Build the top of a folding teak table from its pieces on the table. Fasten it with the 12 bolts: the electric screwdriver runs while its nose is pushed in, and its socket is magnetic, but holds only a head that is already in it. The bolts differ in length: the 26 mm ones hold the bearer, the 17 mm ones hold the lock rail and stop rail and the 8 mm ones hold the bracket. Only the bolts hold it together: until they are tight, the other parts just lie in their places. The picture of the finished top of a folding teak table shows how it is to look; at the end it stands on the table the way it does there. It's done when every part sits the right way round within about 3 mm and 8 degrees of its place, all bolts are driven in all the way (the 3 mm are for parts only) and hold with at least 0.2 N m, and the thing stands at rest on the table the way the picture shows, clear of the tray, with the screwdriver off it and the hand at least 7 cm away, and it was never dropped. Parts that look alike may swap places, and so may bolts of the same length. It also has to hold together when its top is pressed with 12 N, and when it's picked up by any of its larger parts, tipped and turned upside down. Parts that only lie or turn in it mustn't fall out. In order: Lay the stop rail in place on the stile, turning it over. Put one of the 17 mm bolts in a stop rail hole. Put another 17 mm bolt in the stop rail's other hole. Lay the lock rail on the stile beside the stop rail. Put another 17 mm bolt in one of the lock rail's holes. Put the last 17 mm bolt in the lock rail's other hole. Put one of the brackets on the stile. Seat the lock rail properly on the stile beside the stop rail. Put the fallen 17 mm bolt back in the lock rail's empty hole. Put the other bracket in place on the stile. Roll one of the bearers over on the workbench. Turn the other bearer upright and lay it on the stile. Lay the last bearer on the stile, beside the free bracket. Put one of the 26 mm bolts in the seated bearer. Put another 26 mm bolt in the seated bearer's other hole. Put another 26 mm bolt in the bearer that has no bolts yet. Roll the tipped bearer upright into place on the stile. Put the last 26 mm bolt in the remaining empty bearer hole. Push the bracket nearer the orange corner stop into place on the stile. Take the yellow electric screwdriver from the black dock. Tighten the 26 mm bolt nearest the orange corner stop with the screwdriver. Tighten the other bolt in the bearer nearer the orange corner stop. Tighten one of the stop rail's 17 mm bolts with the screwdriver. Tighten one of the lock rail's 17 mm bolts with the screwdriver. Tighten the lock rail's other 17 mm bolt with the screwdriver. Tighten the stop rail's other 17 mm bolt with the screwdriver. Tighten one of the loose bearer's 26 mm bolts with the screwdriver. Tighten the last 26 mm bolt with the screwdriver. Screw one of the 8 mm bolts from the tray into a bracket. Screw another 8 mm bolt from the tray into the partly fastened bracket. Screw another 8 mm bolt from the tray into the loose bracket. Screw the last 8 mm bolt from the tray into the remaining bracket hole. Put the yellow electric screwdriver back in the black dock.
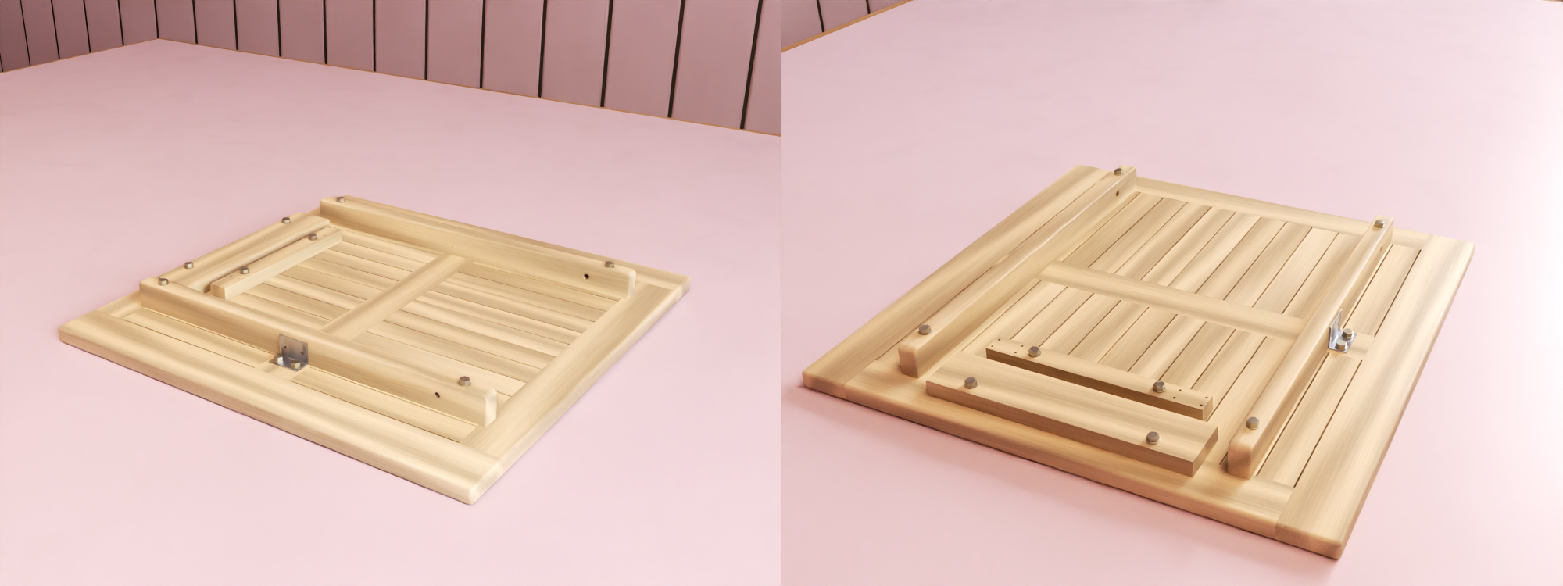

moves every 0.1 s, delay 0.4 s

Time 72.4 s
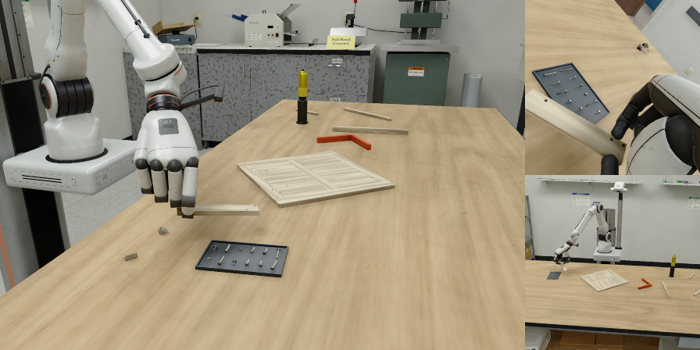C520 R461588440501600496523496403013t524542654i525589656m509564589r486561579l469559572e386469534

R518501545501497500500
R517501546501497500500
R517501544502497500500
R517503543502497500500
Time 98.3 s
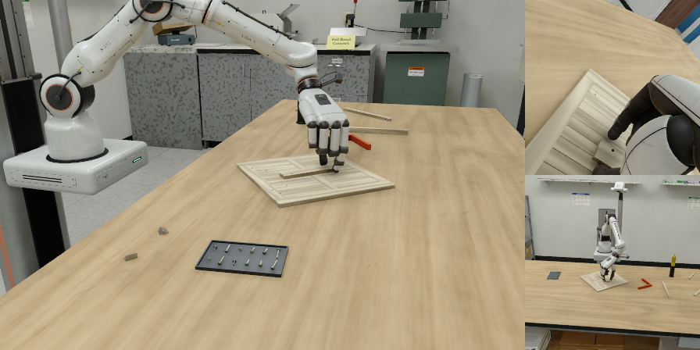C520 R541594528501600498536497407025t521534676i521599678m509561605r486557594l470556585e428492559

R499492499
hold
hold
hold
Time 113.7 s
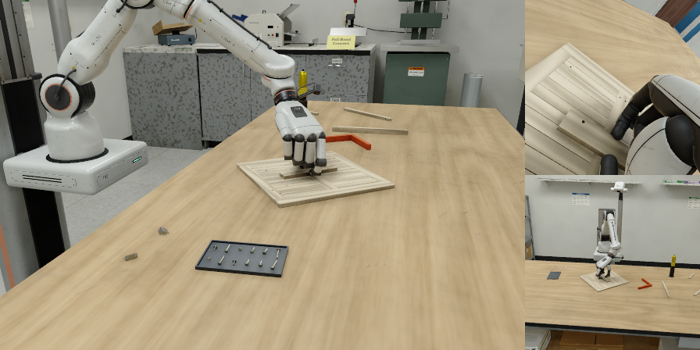C520 R526600522502600496536496407012t524542654i525588656m509563590r486560580l469559572e419484557

R499499500t501508497i501492497
R499497500
R499493500
R499486500
R499481500
R499479499
R499481499
R500488500
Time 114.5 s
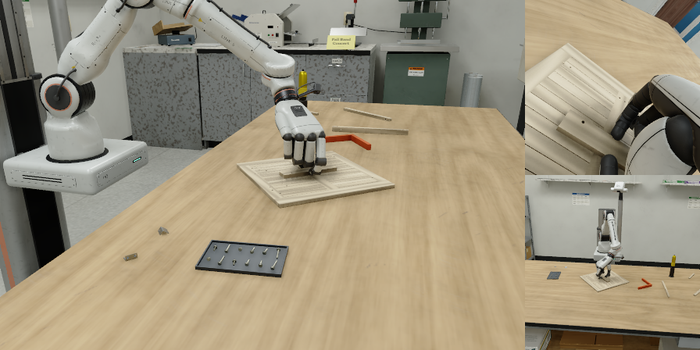C520 R526599522502600496536496407013t524542655i525588657m509564589r486561580l469560572e419483557

hold
R499500499
hold
hold
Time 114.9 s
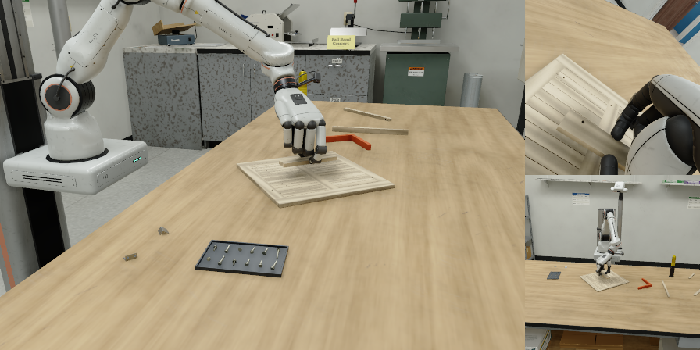C520 R526591522502600496536496407013t524542655i525588657m509564589r486561580l469560572e416481557

R499499500
hold
hold
hold
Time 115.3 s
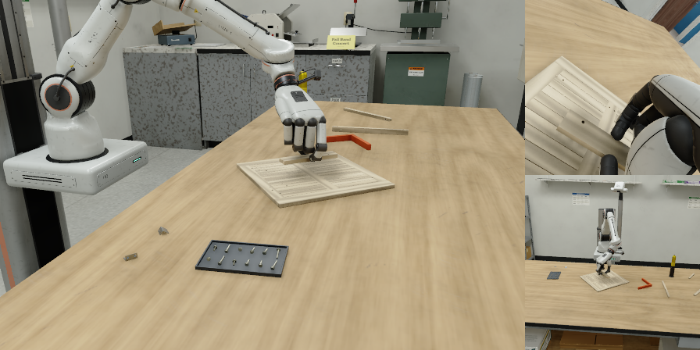C520 R526590522502600496536496407013t524542655i525588657m509564589r486561580l469560572e416481557

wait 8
R498499499500501500500
R497499499500504500500
R495499498500507500500
R493499498500510500500
R490500497500514500500
R489500497500516500500
R489500497500517500500
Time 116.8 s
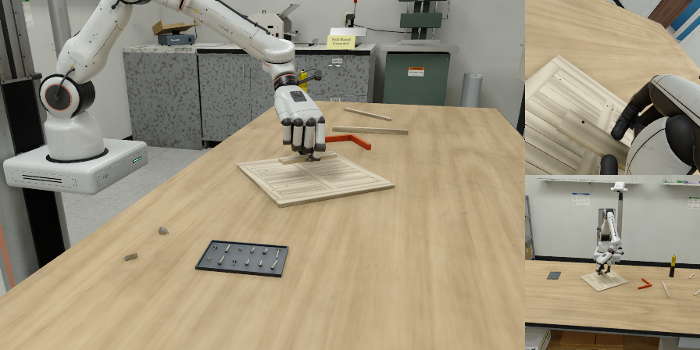C520 R525590521502600496533496406013t524542655i525588657m509564589r486561580l469560572e416481557

R489500497500517500500
R489500496500517501500
R488499496500517501500
R488500496500517501500
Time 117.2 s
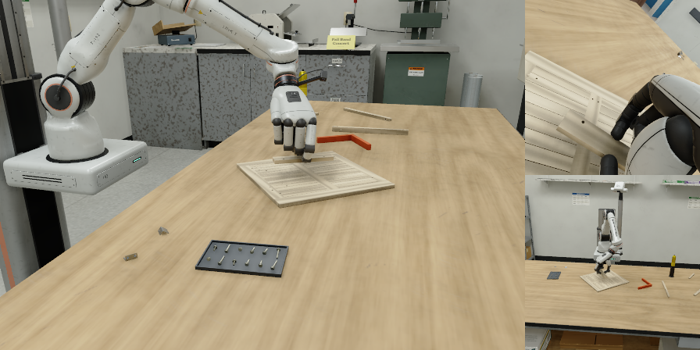C520 R521590520502600496512496401013t524542655i525588657m509564589r486561580l469560572e418482558

R488500496500517501500
R488500496500517501500
R488500496500518500500
R489500496500518500500
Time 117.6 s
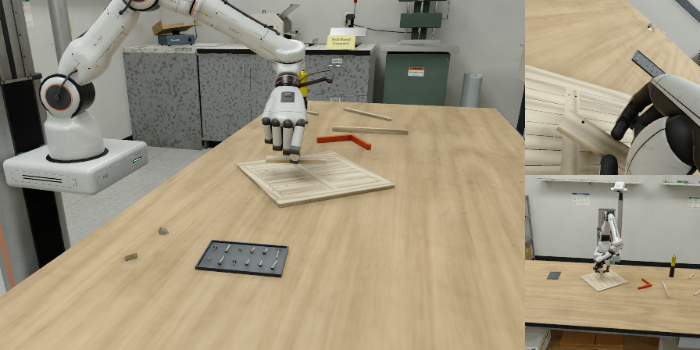C520 R517591519501600496485496401013t524542655i525588657m509564589r486561580l469560572e421485558

R489501496500517501500
R489500496500517501500
R488500496500517501500
R488500496500517501500
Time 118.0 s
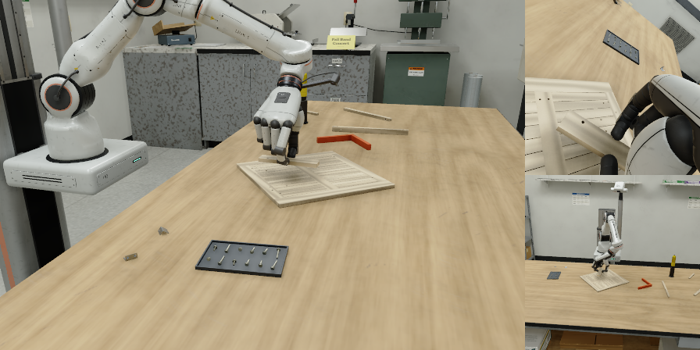C520 R512591517500600496459496409013t524542655i525588657m509564589r486561580l469560572e424488557

R489500495501517500500
R489500495501517500500
R488500496500517500500
R489501496500517501500
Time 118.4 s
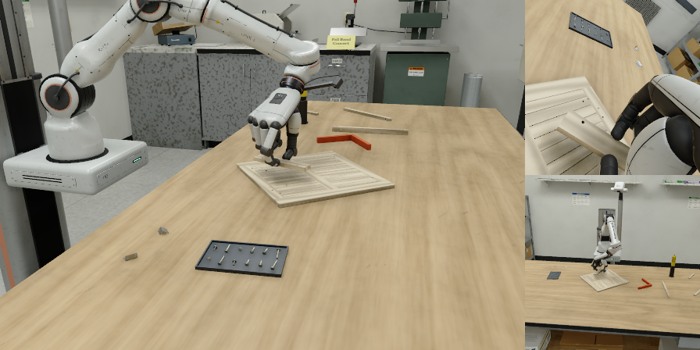C520 R507591516498600496437496423013t524542655i525588657m509564589r486561580l469560572e428492555

R489500496500517501500
R489501496501516500500
R490504497501514500500
R492507497500510500500
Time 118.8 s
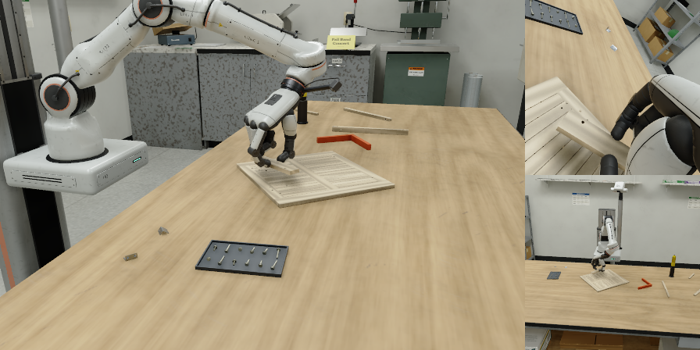C520 R502592514498600496419496442013t524542655i525588657m509564589r486561580l469560572e430495552

R495508499500506500500
R497507499
R498505499
R499503500
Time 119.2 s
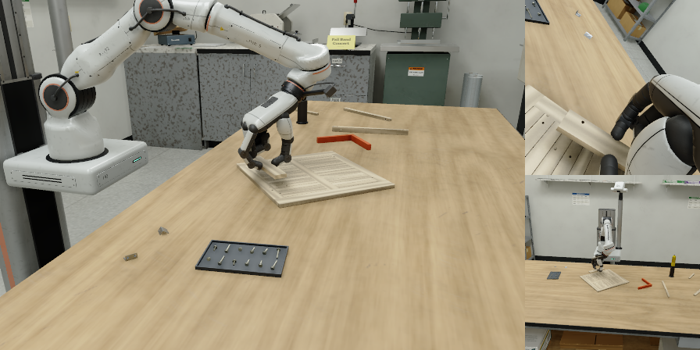C520 R498593513497600497408496462013t524542655i525588657m509564589r486561580l469560572e432498548

hold
R499499500500500500500
hold
hold
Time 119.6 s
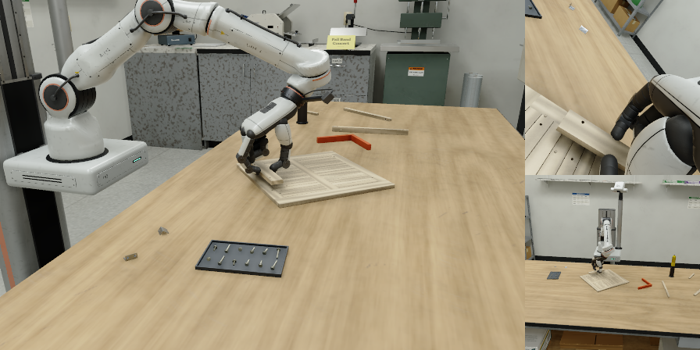C520 R497596513497600497406496465013t524542655i525588657m509564589r486561580l469560572e432499547

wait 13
R499502499
R499504499500501500500
R499505500
R500503500
hold
hold
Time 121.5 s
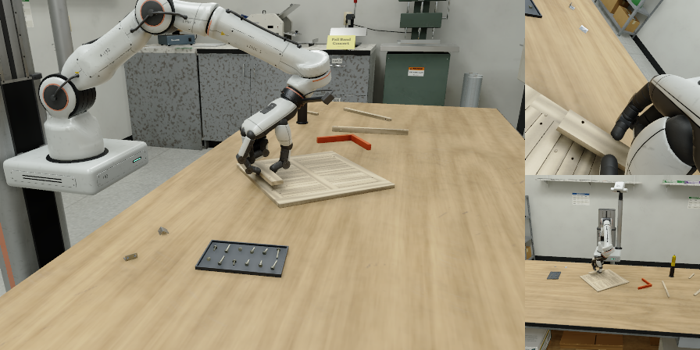C520 R497596513497600497406496465013t524542655i525588657m509564589r486561580l469560572e433499547

hold
hold
hold
hold
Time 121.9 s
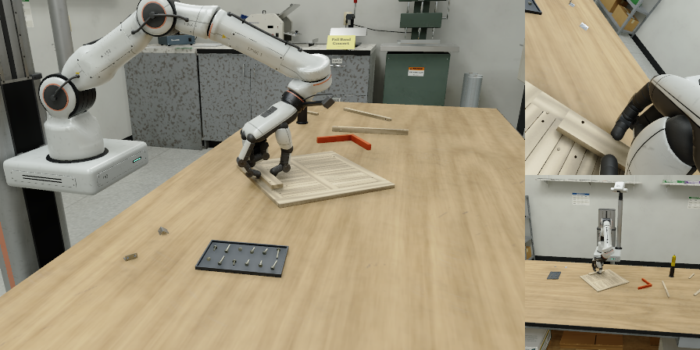C520 R498599513496600497406496466013t524542655i525588657m509564589r486561580l469560572e433500547

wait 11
R499500500
R499501500
hold
R499501500
R499501500
hold
hold
hold
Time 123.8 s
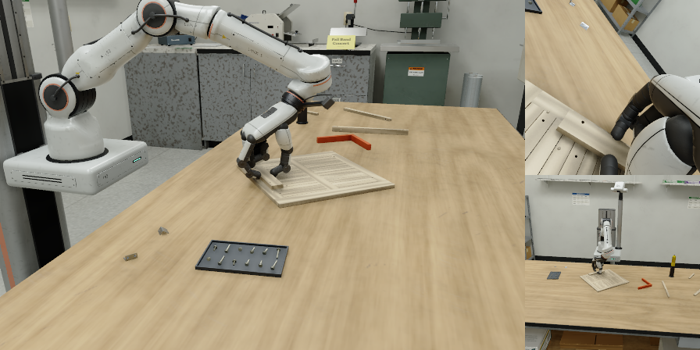C520 R498599513497600497406496466013t524542655i525588657m509564589r486561580l469560572e434500547

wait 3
R498500499
hold
R499499500
R500499501
hold
hold
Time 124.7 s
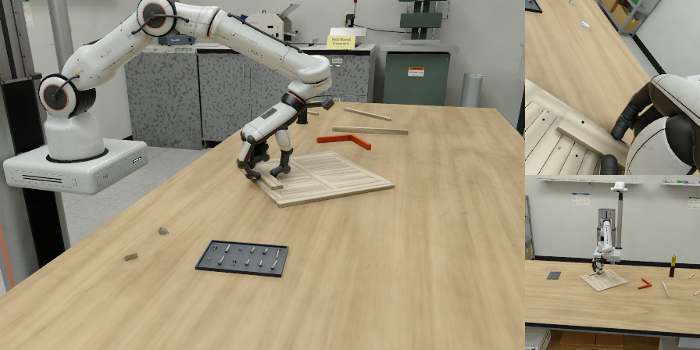C520 R497600513497600497406496466013t524542655i525588657m509564589r486561580l469560572e434500547

R498500500
hold
R498499499
R499499498
hold
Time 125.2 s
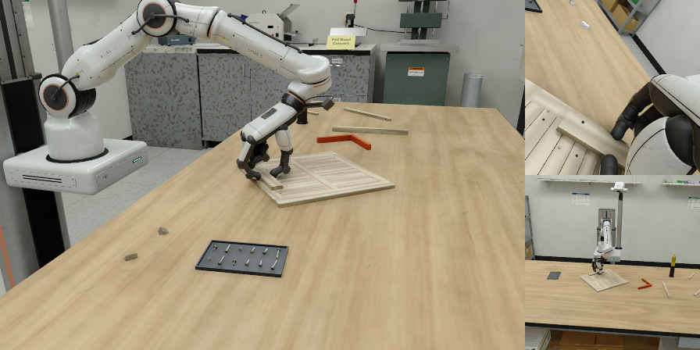C520 R498600513497600497406496466013t524542655i525588657m509564589r486561580l469560572e434501547

R500500500
hold
R500499501
R499499501
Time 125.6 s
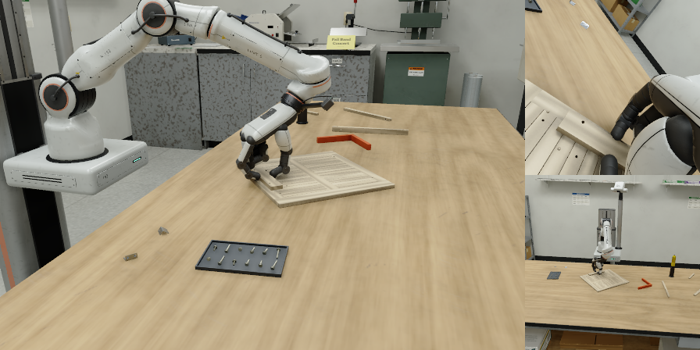C520 R497600513497600497406496466013t524542655i525588657m509564589r486561580l469560572e433500547

hold
R498500500
hold
R498499499
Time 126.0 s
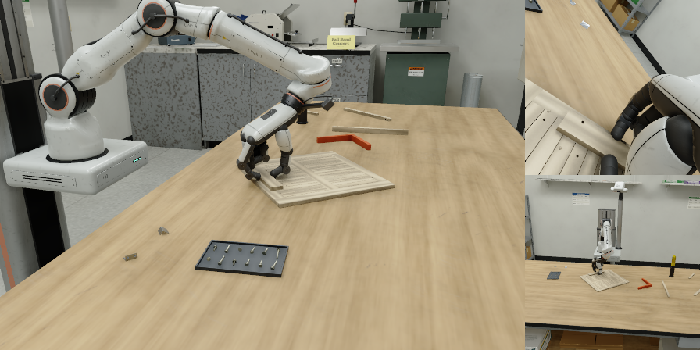C520 R498600513497600497406496466013t524542655i525588657m509564589r486561580l469560572e434501547

R499499499
R500499499
hold
hold
R499499500
